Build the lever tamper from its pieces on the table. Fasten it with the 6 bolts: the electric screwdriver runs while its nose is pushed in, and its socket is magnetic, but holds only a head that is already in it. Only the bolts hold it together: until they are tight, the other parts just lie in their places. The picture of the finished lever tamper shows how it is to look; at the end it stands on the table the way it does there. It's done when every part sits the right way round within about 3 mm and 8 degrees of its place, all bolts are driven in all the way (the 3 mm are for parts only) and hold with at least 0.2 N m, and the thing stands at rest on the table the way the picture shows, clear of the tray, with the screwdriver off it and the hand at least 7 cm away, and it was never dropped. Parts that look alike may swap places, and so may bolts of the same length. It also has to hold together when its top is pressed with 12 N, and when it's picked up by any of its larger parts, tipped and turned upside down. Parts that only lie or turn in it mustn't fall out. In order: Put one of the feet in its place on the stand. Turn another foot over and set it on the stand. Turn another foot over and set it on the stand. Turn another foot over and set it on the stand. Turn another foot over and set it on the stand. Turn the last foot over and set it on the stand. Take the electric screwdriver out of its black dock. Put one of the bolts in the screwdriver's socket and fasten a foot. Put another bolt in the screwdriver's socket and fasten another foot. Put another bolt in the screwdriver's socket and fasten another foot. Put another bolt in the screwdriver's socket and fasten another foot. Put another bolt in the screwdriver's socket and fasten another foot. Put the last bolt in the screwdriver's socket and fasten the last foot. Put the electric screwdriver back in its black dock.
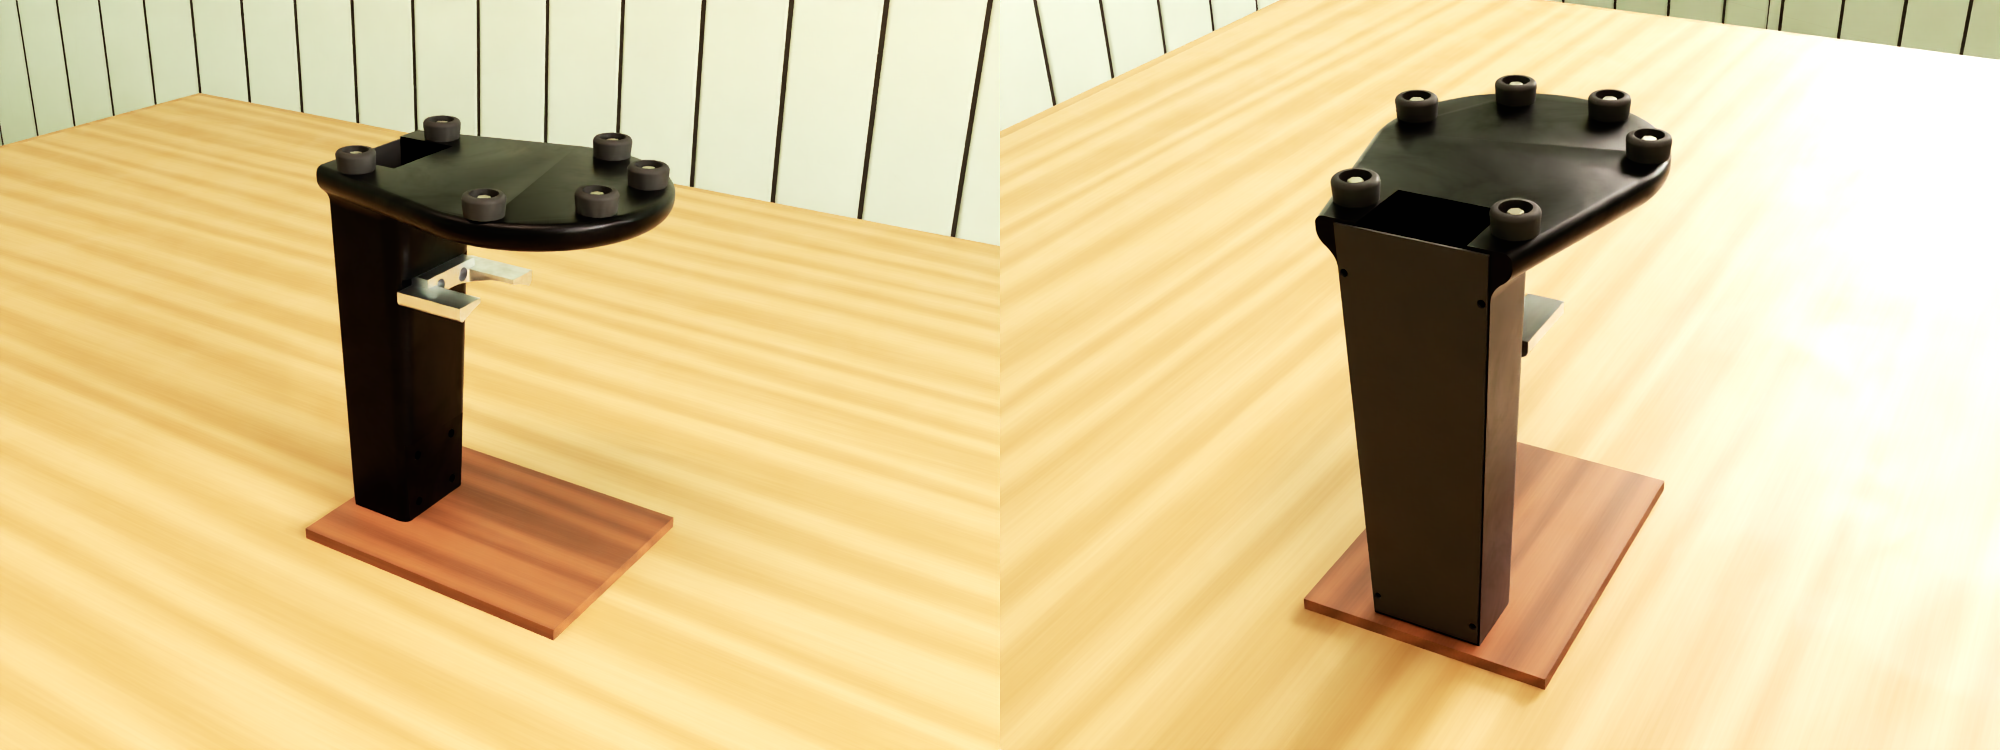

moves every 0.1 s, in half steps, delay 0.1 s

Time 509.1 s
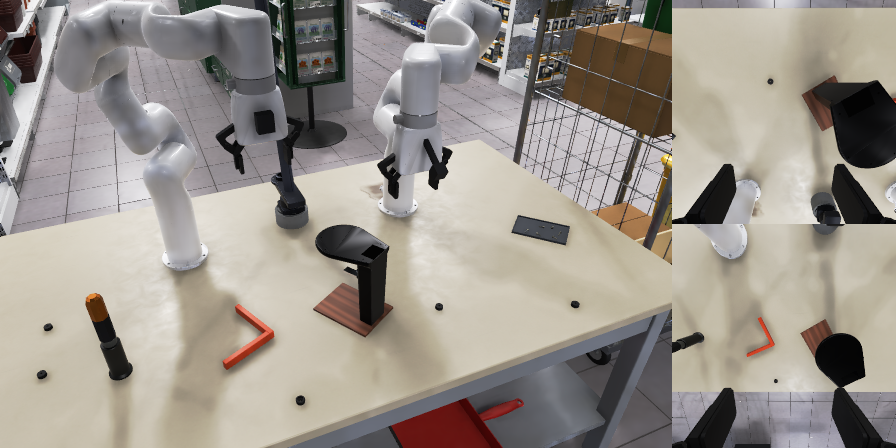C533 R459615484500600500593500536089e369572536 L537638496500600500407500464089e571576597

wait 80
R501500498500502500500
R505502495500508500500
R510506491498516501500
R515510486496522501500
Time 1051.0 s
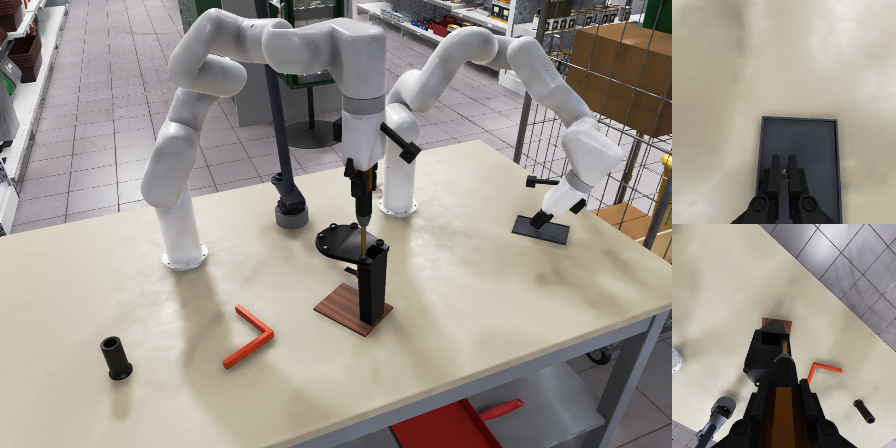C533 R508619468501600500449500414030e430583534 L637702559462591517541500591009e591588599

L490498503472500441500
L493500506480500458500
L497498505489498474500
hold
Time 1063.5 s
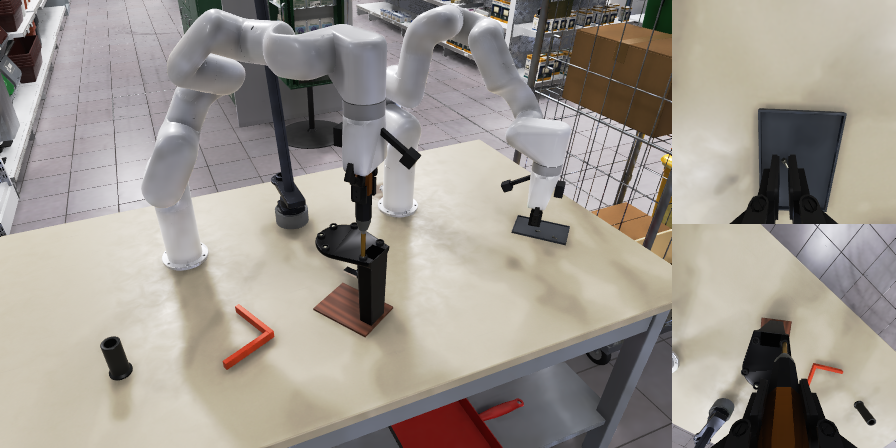C533 R508622468500600500450500414030e429583535 L635701559500600500542500591009e565573598

hold
hold
hold
hold
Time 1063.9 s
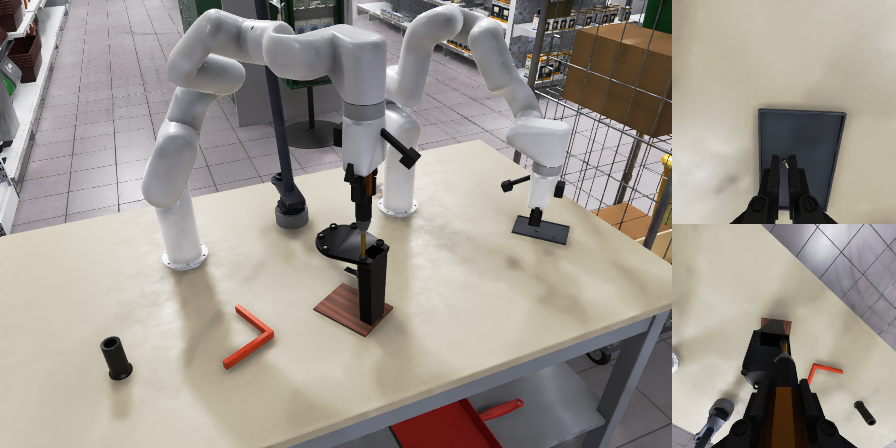C533 R508622468500600500450500414030e429583535 L635701559500600500542500591009e565573598

hold
R500510500
hold
R498510501
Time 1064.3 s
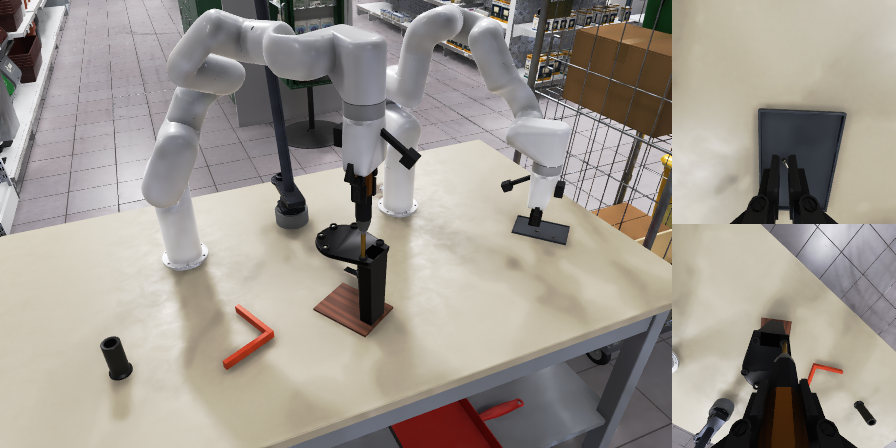C533 R508622468500600500450500414030e429583535 L635701559500600500542500591009e565573598

hold
hold
R499510498
hold
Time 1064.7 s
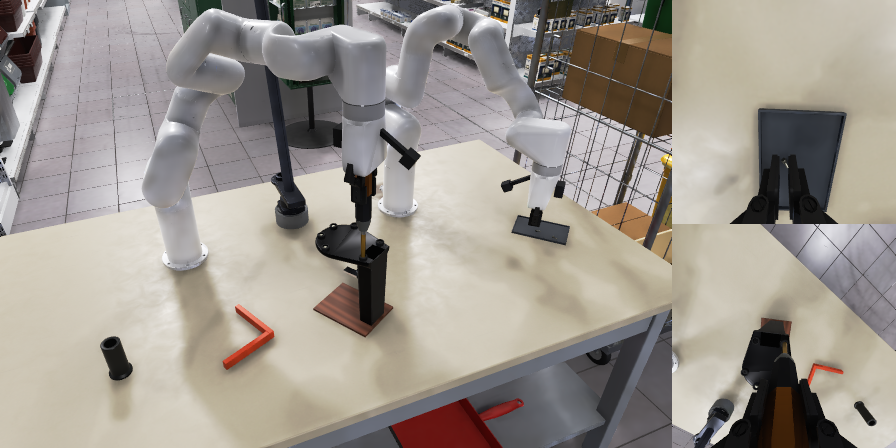C533 R508622468500600500450500414030e429583535 L635701559500600500542500591009e565573598

hold
R498510501
hold
R500510500
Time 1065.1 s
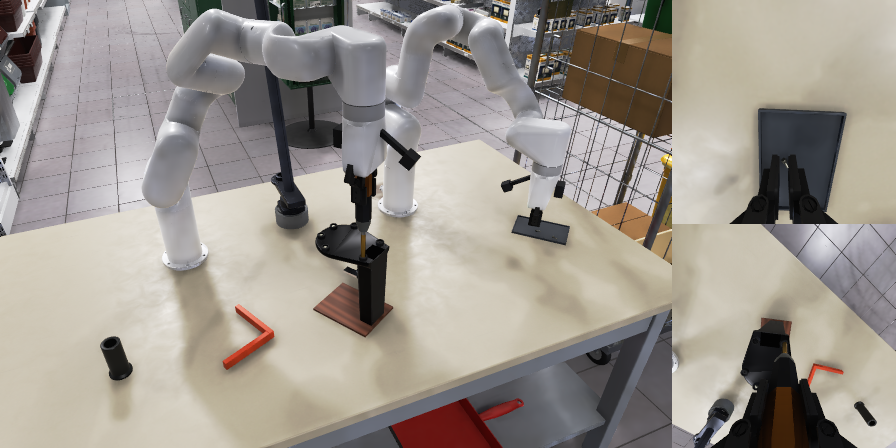C533 R508622468500600500450500414030e429582535 L635701559500600500542500591009e565573598

hold
hold
hold
hold
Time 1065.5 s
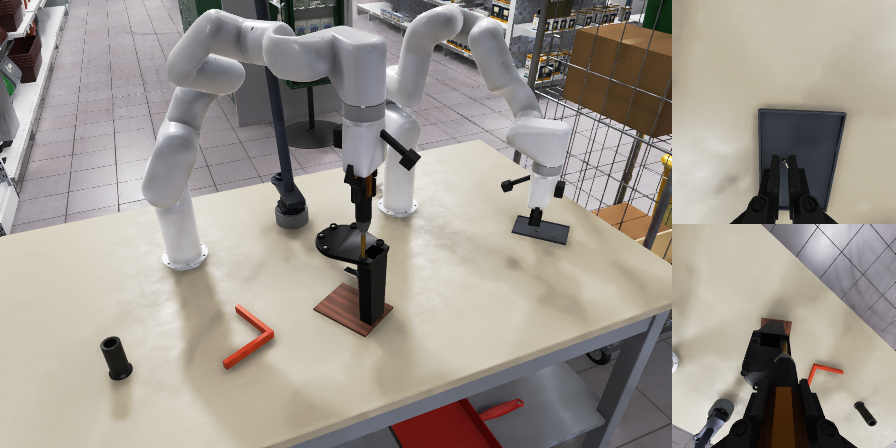C533 R508622468500600500450500414030e429583535 L635701559500600500542500591009e565573598

hold
hold
hold
hold
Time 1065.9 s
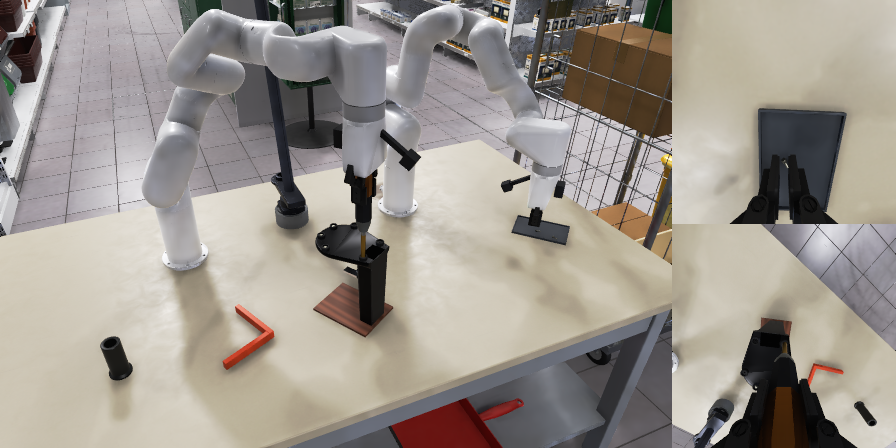C533 R508622468500600500450500414030e429583535 L635701559500600500542500591009e565573598

hold
hold
R500510500
hold
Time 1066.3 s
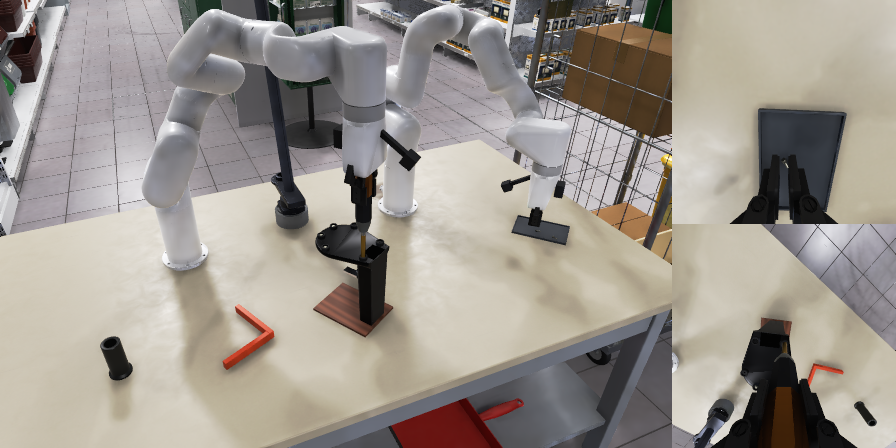C533 R508622468500600500450500414030e429583535 L635701559500600500542500591009e565573598

hold
R498508499
hold
R500508500
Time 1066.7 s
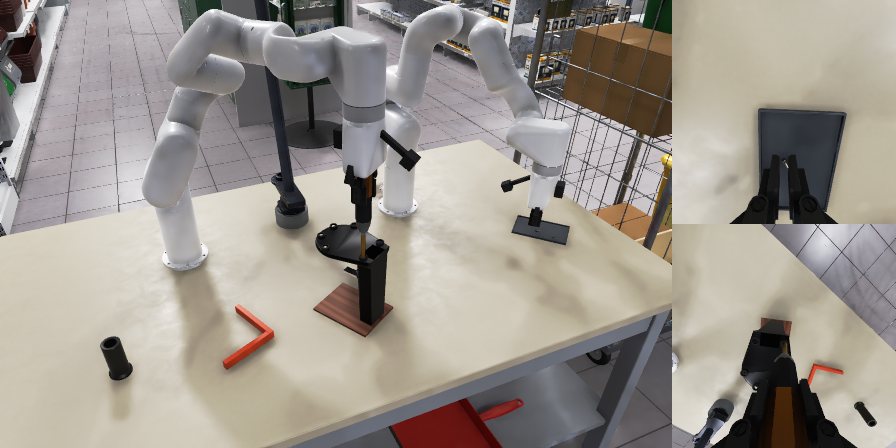C533 R508622468500600500450500414030e429583535 L635701559500600500542500591009e565573598

R500510500
hold
hold
hold
R500510500
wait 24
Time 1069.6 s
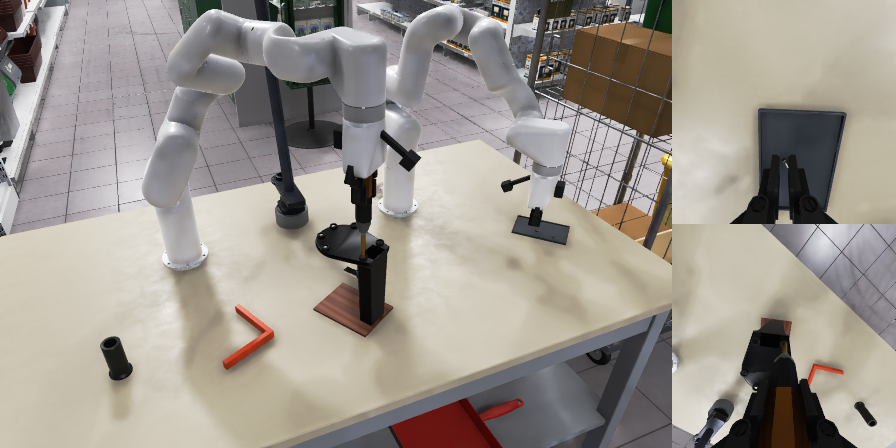C533 R508623468500600500450500414030e429583535 L635701559500600500542500591009e565573598

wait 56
L506504498500492500500
R500508500 L512506499500482500500
R500504500 L522508496500468500500e523508500
R499500498 L529510494500456500500
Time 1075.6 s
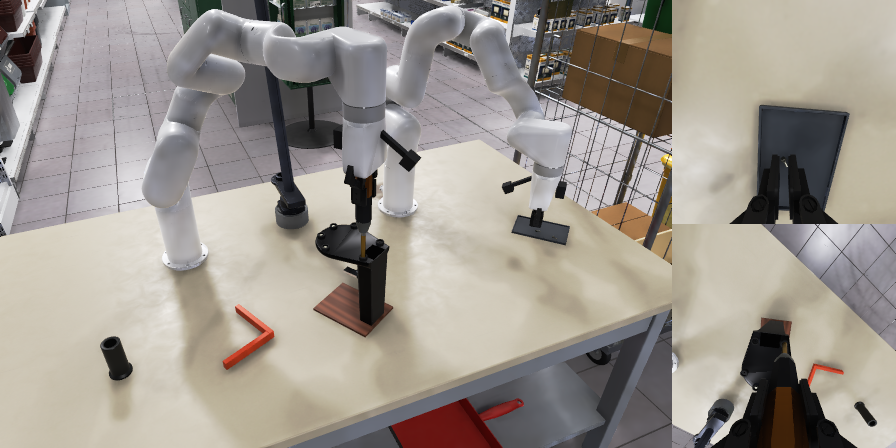C533 R508623468500600500450500414030e429583535 L636702559500600500536500593009e567574599

R499496498 L526512495500462500500
R499494496 L520514499500472500500
R499492498 L512514499500484500500
R499486498 L504516499
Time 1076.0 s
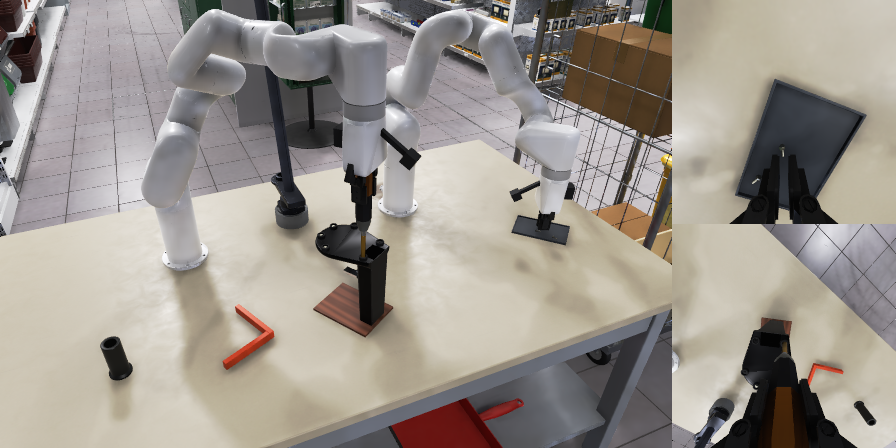C533 R508622468500600500450500414030e430583534 L642704558500600500509500600009e573577599

R499478504498504501500 L502512499
R501472510498508501500 L500510500
R507476527500516500500
R511474542500526500500 L500502500
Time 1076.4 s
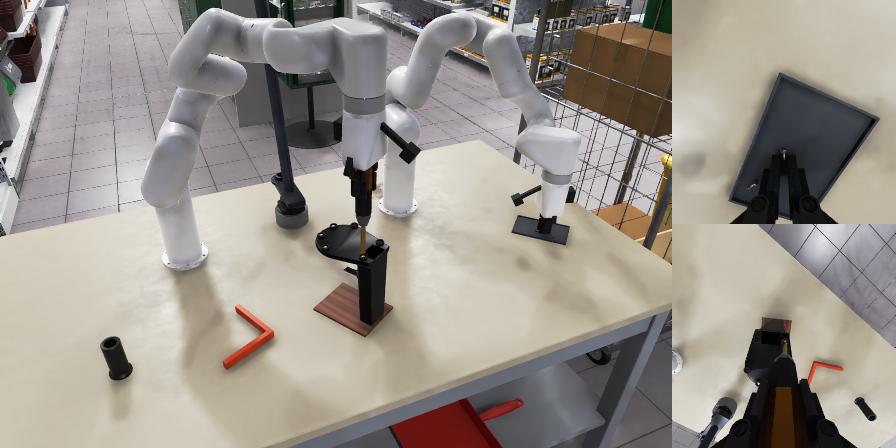C533 R508618469500600500447500415030e430583534 L643707558500600500506500600009e576578600

R516478560500534500500
R519480563500538500500 L500502500500500500495
R518484566500536500500e493494521
R518484568500536500500
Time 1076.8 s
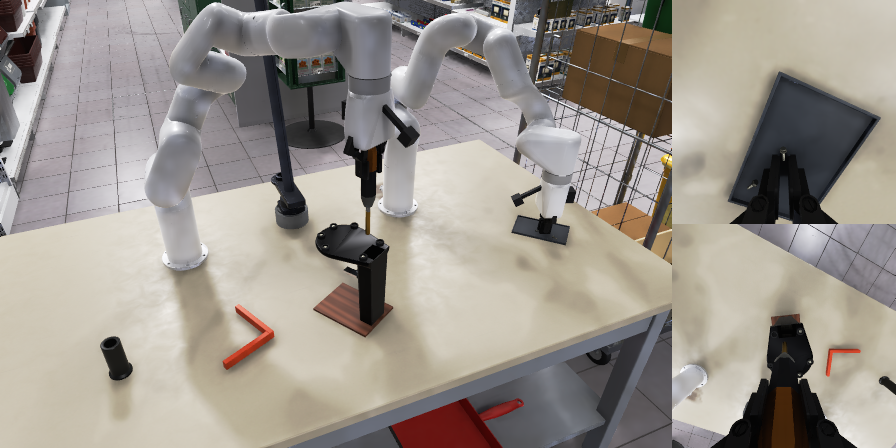C533 R512613482500600500426500433030e429582539 L643707558500600500506500600007e576578600

R518482566500538500500 L499502498500500500494
R519482563500538500500 L498496499
R518484559500536500500
R518488559502534499500 L500504500
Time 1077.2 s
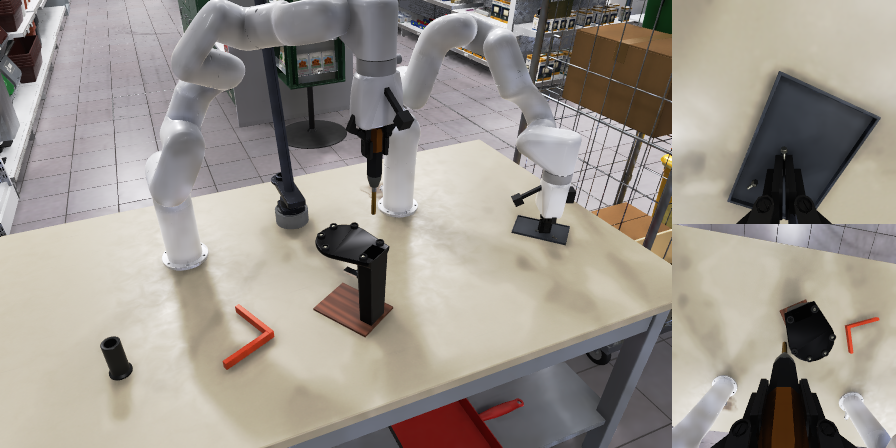C533 R515610495500600499411500454030e429582543 L643707558500600500506500600002e576578600

R515492556501532502500
R512494551501530502500
R495500481500486500500 L498504501
hold
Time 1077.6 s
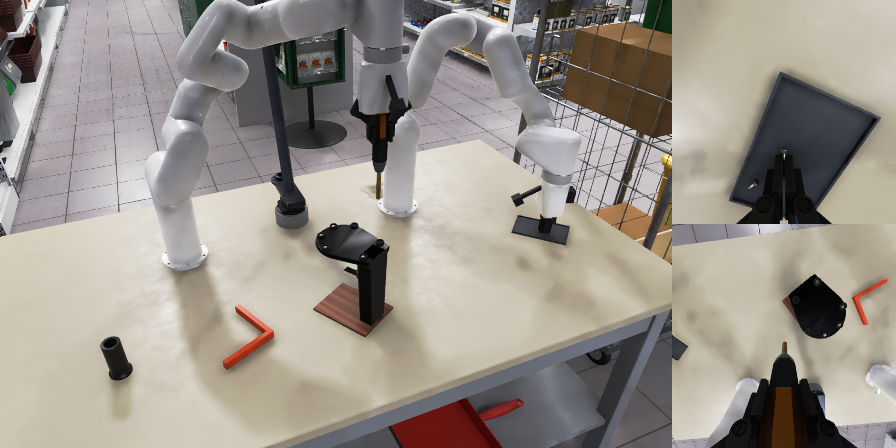C533 R519609507499600500403499477030e430584547 L643707558500600500506500600002e576578600

L500500500
R505498509
L500500500
hold
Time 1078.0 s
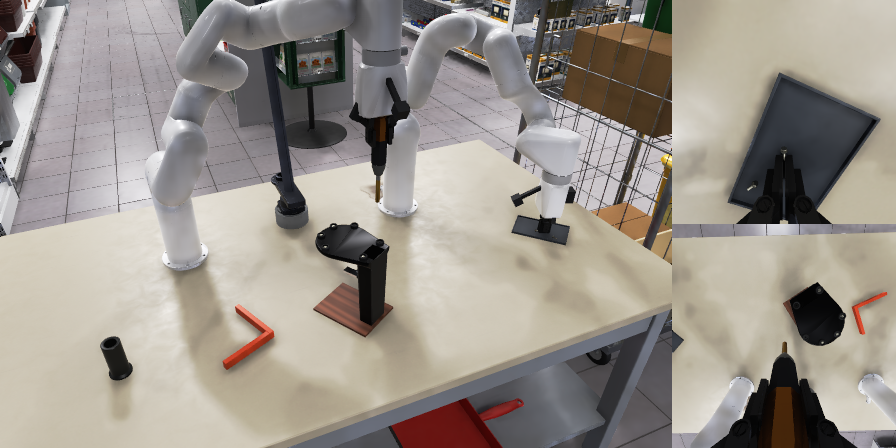C533 R518609503500600500406500466030e430584545 L643707558500600500506500600002e576578600

hold
L500500500
hold
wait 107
R499498504500504500500 L500494500
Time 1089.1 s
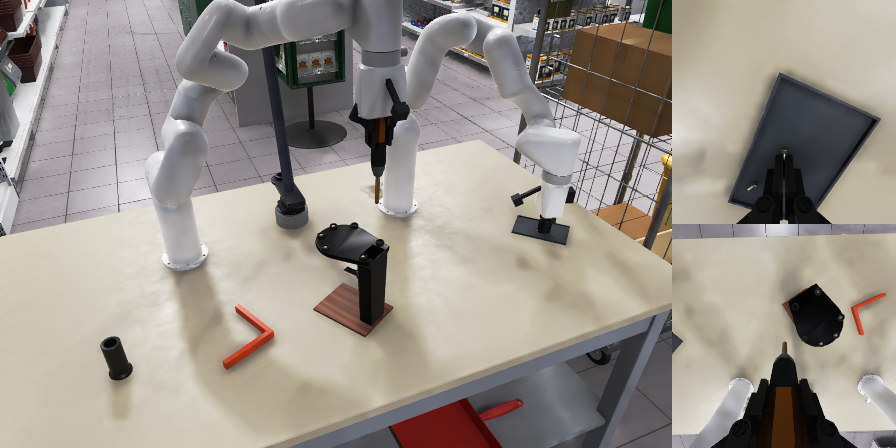C533 R518609502500600500406500466030e430583545 L643707558500600500506500600002e576578600

R501496510500506500500 L498488501
R505494519500510500500 L496478499499500502500
R507496527500514500500 L488470495498498507500
R506498531500516500500 L471462485497496511500
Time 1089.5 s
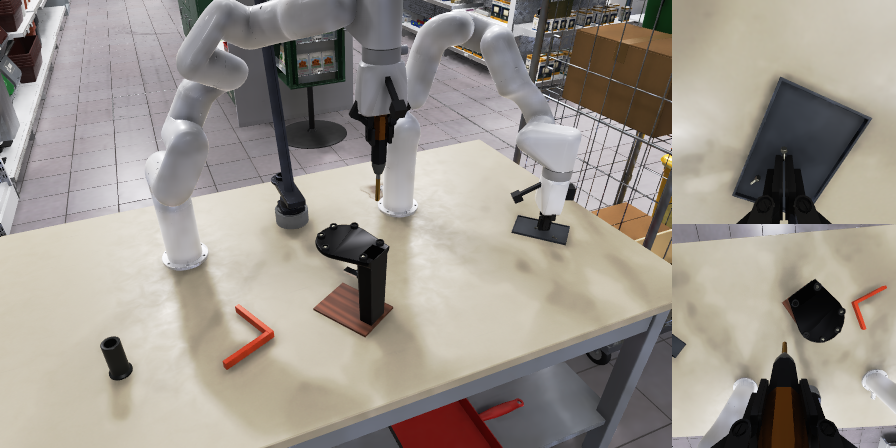C533 R518609505500600500404500472030e430584546 L642704558499600499506501600002e574577600

R505498528500516500500 L448462475495496518500
R503496520502512499500 L428464470491494527500
R504496514502506499500 L416466467488490532500
R501496504499504498500 L405464463489490536500
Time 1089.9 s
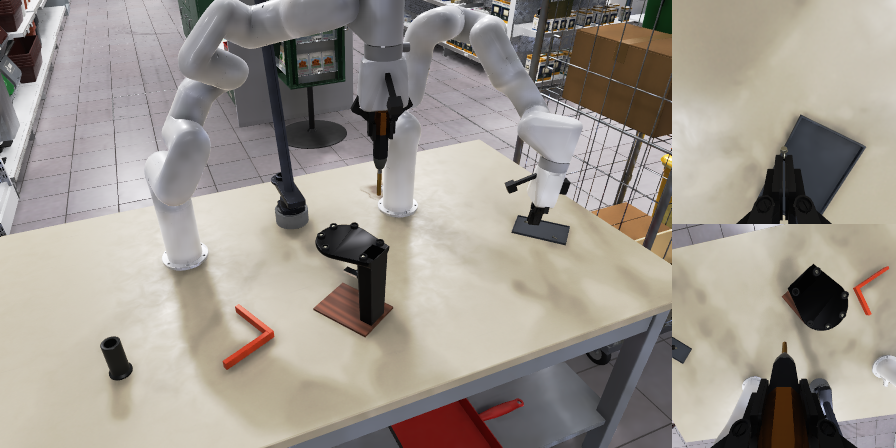C533 R519609510500600500402500482030e430584548 L629696553484599494501506600002e565573598

L401462463490490538500
R500498500500500500500 L401462465490490538500
L399462463490490540500
L401462463490492540500
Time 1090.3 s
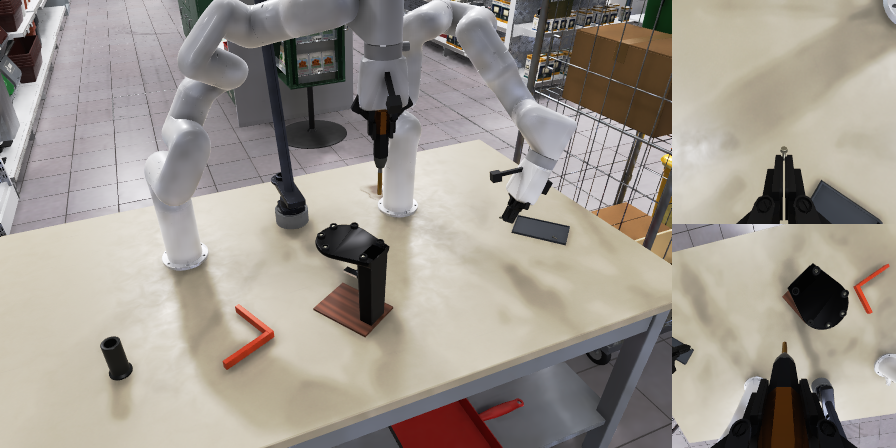C533 R519608510500600500401500483030e430584548 L608687544460590485491513599002e555571593

L408464465492492539500
L408466465492492539500
L405466463492492539500e489500499
L408466465493492537500
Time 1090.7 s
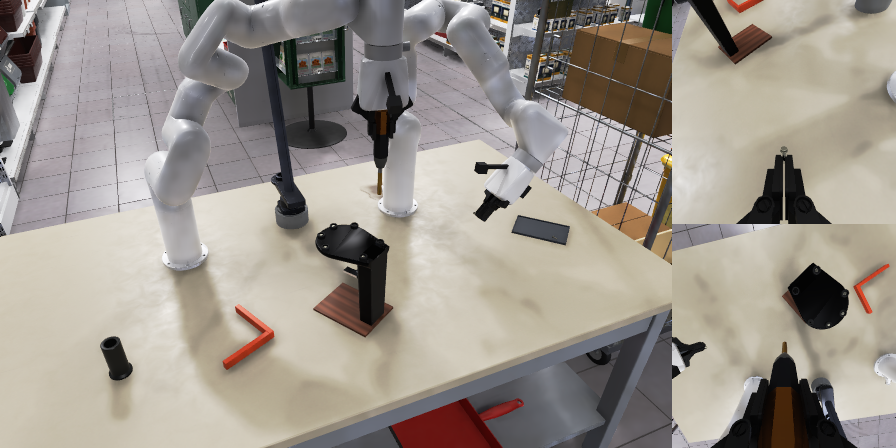C533 R520609510500600500401500483030e430584548 L587680536438575477481515597002e549570589

L411466468493492537500
L411466468494494539500
L413468468494494539500
L410466464494494541500
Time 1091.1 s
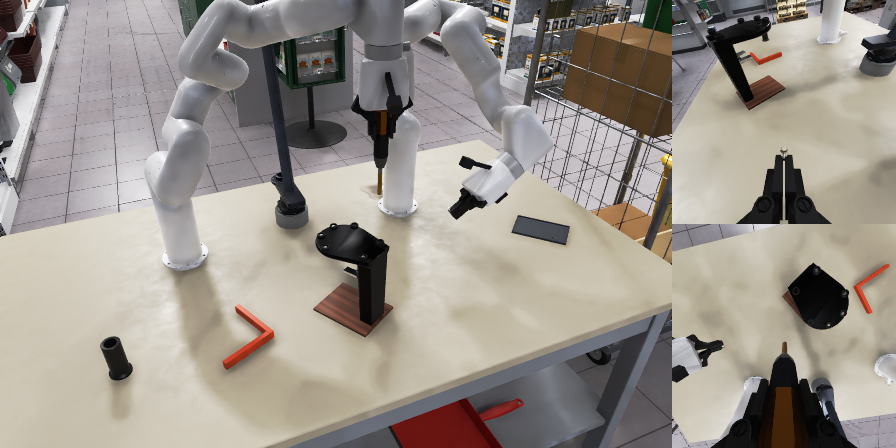C533 R520609510500600500401500483030e430584548 L568672529422554470472512595002e545570587

L407464461494496541500e510500506
L408464465496496540500
L406464467496496538500
L406466467495496536500
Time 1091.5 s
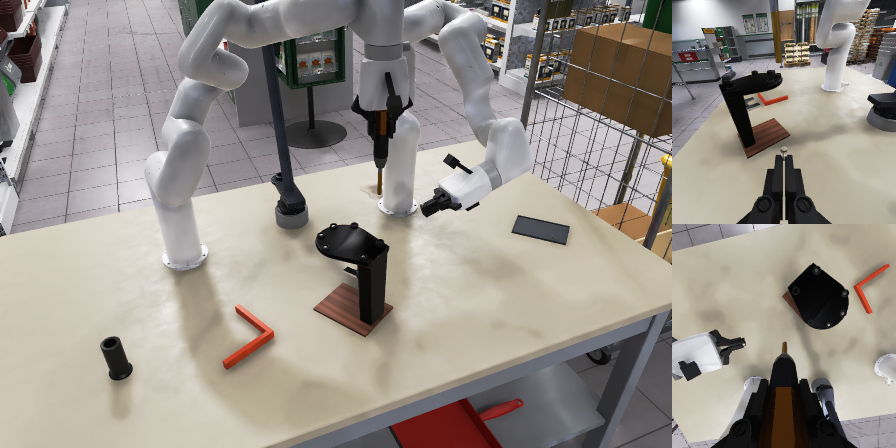C533 R520609510500600500401500483030e430584548 L547665521410529466466506594002e546570587

L413470470497498534500
L422474471497498528500
L435480474497498519500
L450486483499498511500e482500496
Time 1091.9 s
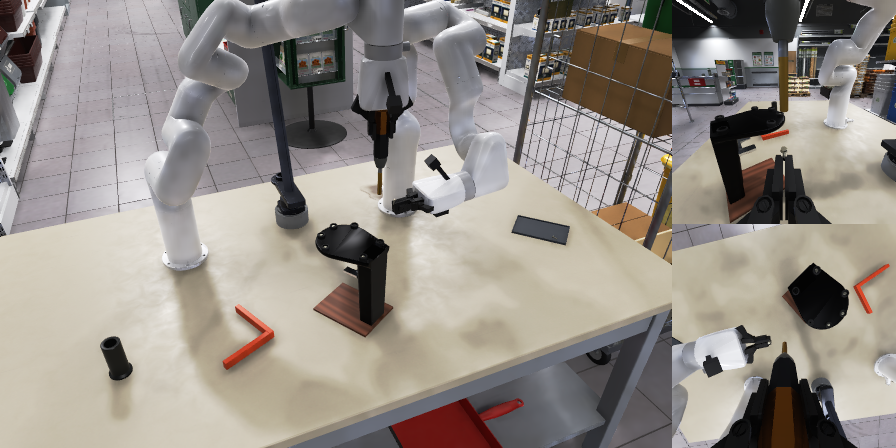C533 R520608510500600500401500483030e430584548 L528658513407506465465501594002e546571586

L466488489
L479492491
L488496493
hold
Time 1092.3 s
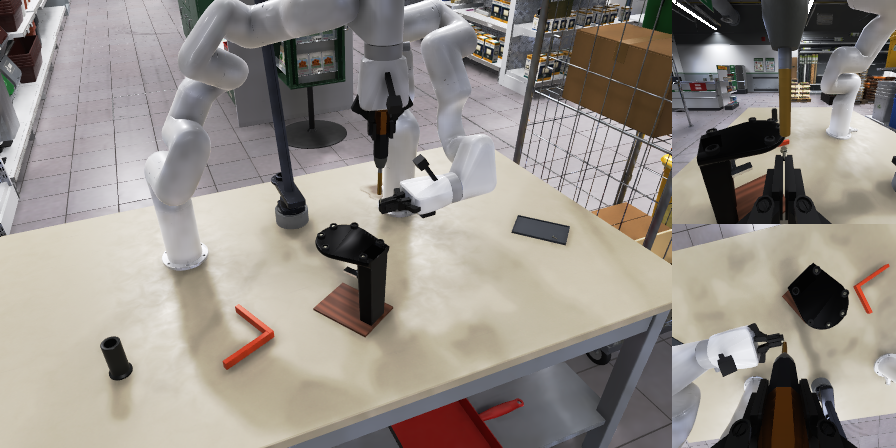C533 R520608510500600500401500483030e430584548 L522656511407504464464500593002e541571586

hold
hold
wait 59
R500502500
R499506498
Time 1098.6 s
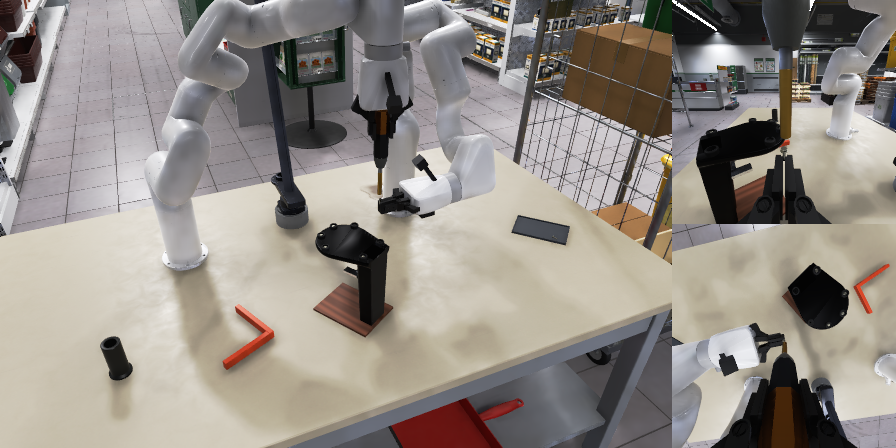C533 R520609510500600500401500483030e430584548 L522656511407504464464500593002e541571586

R499510498 L500498500
R500510500
R500508500
R500506500
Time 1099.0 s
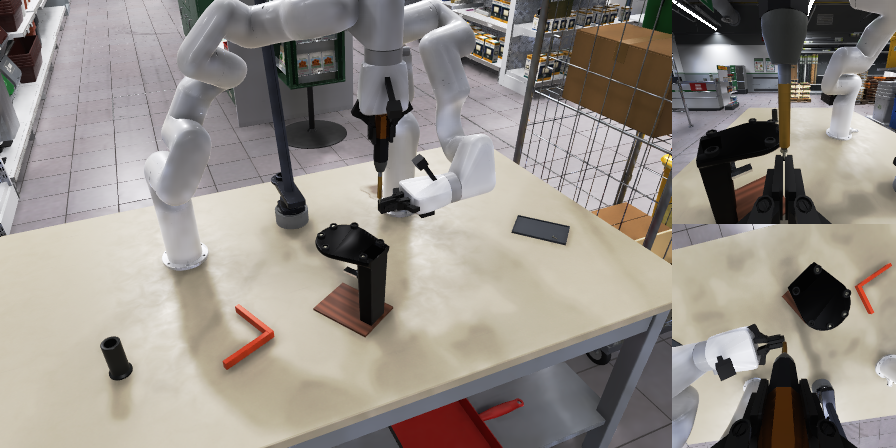C533 R520611510500600500401500483030e429583549 L522656511407505464464500593002e540571586

R500504500
R502504499
R502504499
hold
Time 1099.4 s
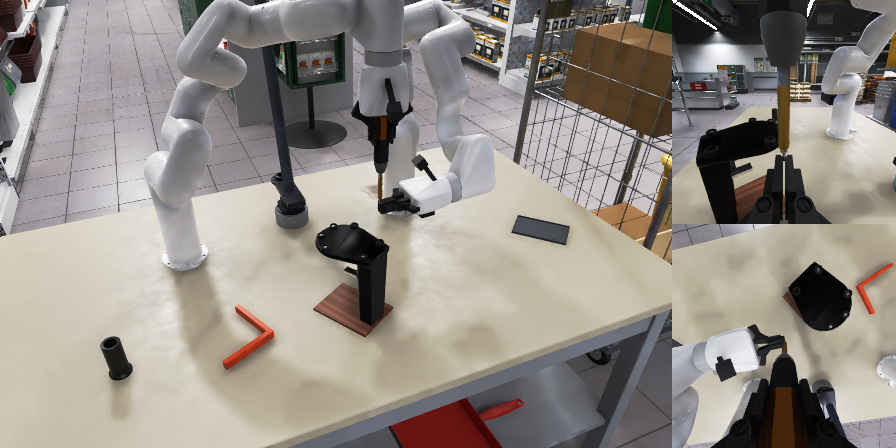C533 R520611510500600500401500483030e429583550 L522656511407505464464500593002e540571586

hold
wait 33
R499502502
hold
R499500502 L500498500
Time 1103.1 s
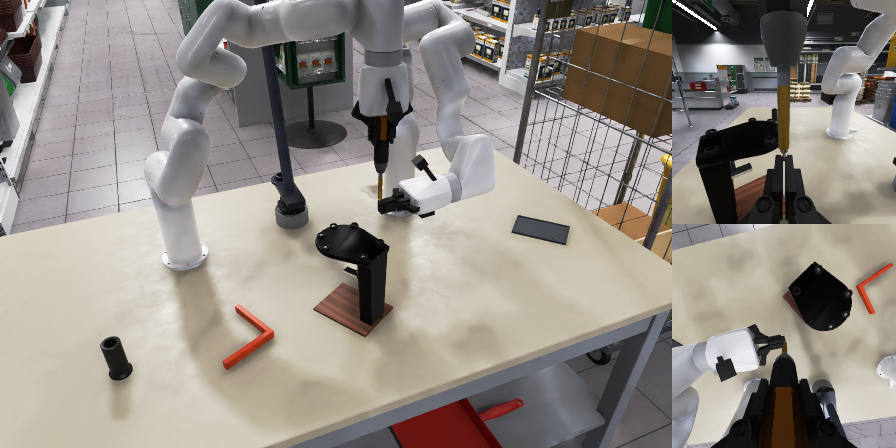C533 R520611510501600500401501483030e429583550 L522656511407505464464500593002e540571586

R501500502
R502500501
R505500503
R504498501
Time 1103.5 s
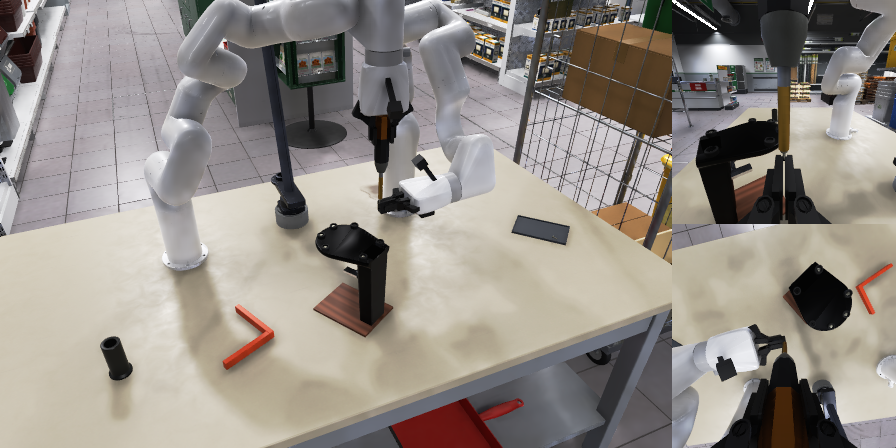C533 R520611510500600500401500483030e429583550 L522656511407505464464500593002e540571586

R505498503 L500500500501500502500
R505500503
R505500503
hold
